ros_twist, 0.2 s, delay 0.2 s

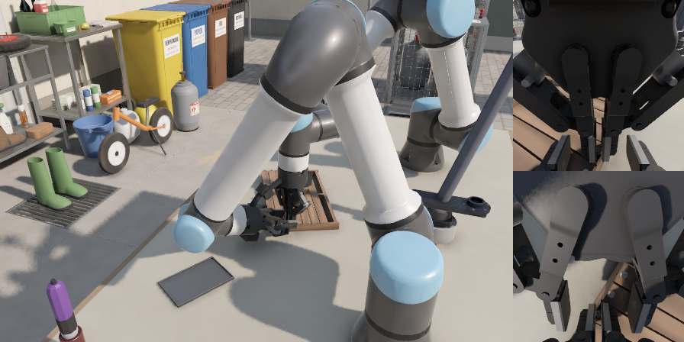R 359 130 812, 2 1 -100, 84 -55 2, 5. L 371 145 808, -53 -77 -34, -82 57 -1, 54. Camera 72 1046 1454, 34 -82 -47, -93 -38 -2

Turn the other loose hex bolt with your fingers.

right_twist: {linear: {x: 0.000, y: 0.000, z: 0.000}, angular: {x: 0.00, y: 0.00, z: 0.00}}
right_gripper: {position: 0.000}
left_twist: {linear: {x: 0.000, y: 0.001, z: 0.002}, angular: {x: 0.01, y: 0.04, z: 0.13}}
left_gripper: {position: 0.054}
